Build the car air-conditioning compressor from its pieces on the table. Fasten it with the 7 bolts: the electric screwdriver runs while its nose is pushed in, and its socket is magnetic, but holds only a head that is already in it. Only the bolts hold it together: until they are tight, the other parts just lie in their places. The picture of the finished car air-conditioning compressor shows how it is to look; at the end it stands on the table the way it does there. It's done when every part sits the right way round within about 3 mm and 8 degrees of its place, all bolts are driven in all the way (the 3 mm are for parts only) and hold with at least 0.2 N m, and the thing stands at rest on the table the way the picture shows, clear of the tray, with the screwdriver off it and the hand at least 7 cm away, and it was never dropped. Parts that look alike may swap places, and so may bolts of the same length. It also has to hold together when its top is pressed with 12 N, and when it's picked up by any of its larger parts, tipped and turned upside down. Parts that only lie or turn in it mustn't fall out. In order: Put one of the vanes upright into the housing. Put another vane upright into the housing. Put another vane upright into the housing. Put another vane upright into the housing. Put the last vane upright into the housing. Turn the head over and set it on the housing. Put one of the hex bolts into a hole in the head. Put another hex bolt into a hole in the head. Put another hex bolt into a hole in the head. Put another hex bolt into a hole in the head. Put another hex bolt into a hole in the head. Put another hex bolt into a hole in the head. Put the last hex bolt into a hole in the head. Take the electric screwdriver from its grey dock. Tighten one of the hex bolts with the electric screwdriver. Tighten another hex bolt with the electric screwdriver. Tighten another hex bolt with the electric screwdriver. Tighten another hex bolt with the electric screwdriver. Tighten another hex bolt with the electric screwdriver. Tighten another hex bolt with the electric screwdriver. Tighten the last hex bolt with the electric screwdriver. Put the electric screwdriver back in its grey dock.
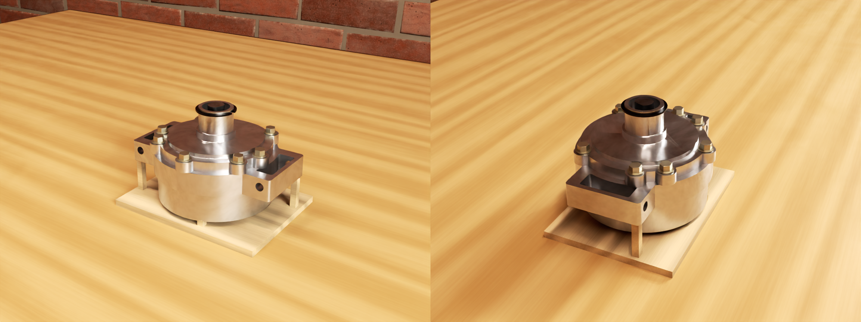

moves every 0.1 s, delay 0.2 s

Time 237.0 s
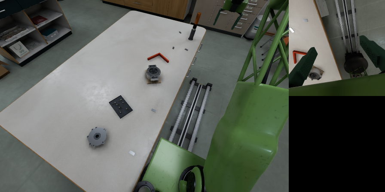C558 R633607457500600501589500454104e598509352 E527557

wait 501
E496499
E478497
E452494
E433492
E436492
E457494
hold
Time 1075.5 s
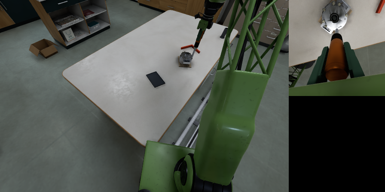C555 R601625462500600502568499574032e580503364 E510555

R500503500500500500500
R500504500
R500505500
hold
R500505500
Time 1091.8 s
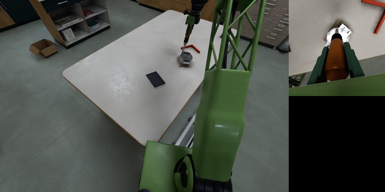C555 R585626481499600501567500574032e572514377 E510555

R500506500
hold
hold
R500506500
hold
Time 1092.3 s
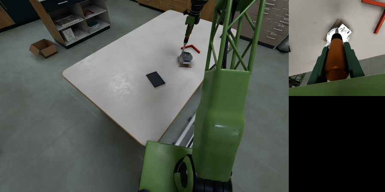C555 R585626481499600501567499574032e572514377 E510555

R500506500
hold
hold
hold
hold
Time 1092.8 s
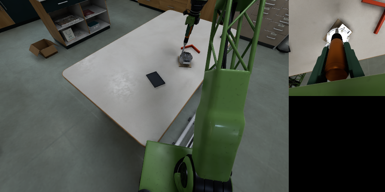C555 R585627481500600501567499574032e572514378 E510555

hold
hold
hold
hold
hold
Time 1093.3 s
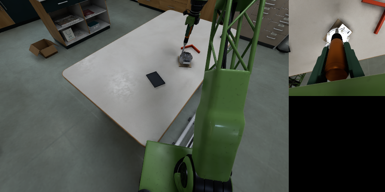C555 R585627481500600501567499574032e572514378 E510555

R500505500
hold
R500506500
hold
R501506500
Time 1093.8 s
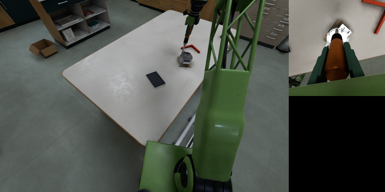C555 R585627481500600501567499574032e572514378 E510555

hold
R500506500
R500506500
R500507500
hold
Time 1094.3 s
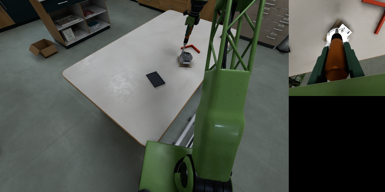C555 R585627481500600501567499574032e572514378 E510555

hold
hold
hold
hold
hold
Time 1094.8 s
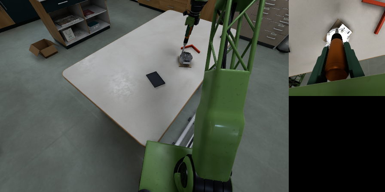C555 R585628481500600501567499574032e572514378 E510555

R500507500
hold
hold
hold
hold
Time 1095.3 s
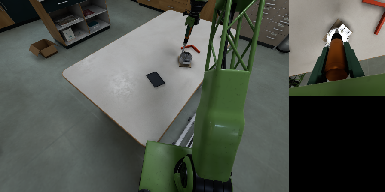C555 R585628481500600501567499574032e572514378 E510555

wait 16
R501505500
R501498499
R500490497
R499485490
R499482481500501500500
R500486469501500502500
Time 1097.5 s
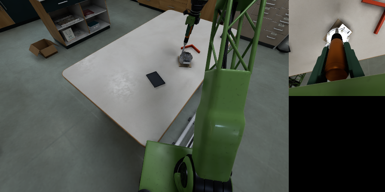C555 R585626481499600502567499574032e572513376 E510555

R503492461502499503500
R505496465500499501500
R504498476498500498500
R502501488
R502500494498500499500
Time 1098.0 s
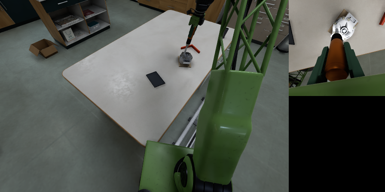C555 R586620466497600504567499574032e572501364 E510555

R501499498499500499500
hold
hold
hold
hold
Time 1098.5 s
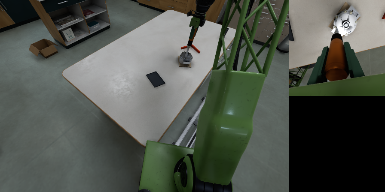C555 R587621462500600501567499574032e572500363 E510555

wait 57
R501500498
R503502494
R504502493
R504502494
R502502496
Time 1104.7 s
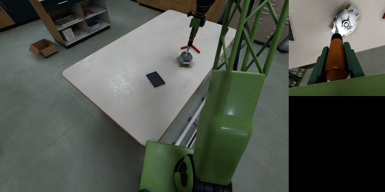C555 R588622461500600501567499574032e572500362 E510555

R501502498
hold
hold
hold
hold
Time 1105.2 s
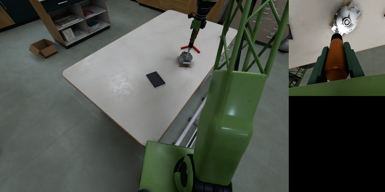C555 R589623459500600501567499574032e573499362 E510555

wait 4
R500501500
R501504500
R501506500
R500506499
R500507500
R500505500500500500500
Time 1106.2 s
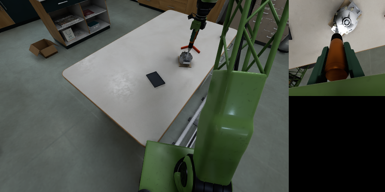C555 R589624459500600501567499574032e573500362 E510555

R500504500
R499504499
hold
R500505500
R500505500
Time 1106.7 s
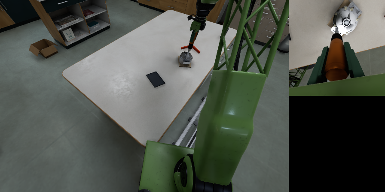C555 R589626459501600502567498574032e573500362 E510555

R500505500
R500505500
hold
R500506501
R500506500
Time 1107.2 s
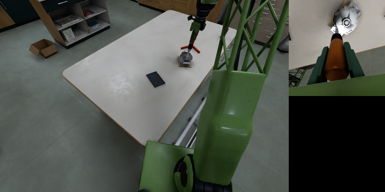C555 R589626459500600502567499574032e573501363 E510555

R500506500
hold
R500506500
R500507500
hold
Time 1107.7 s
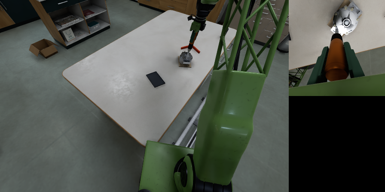C555 R589626460500600501567499574032e573501363 E510555

hold
hold
hold
hold
hold
